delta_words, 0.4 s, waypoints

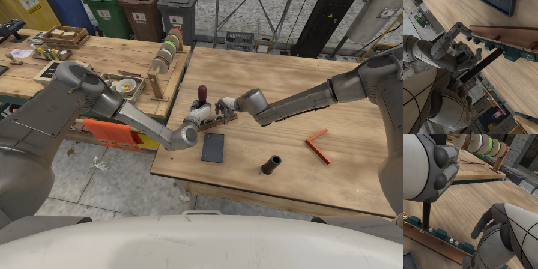R 89 641 495, -24 97 -10, -39 0 92, 21, tips 15 25 122, 17 77 123, 6 47 80, -11 43 72. L -31 541 519, -34 7 94, -94 -12 -33, 0, tips 23 -68 113, 22 -45 68, 6 -43 69, -11 -41 63. Base. Head 0 58. Camera 679, 0 85 53, 100 0 0

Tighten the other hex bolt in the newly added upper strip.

R right 0 close 1t500499500m500500500r500500500 L left 1 down 3 tipaway 0t501497498i500500499m500493496r499497497 B500500500
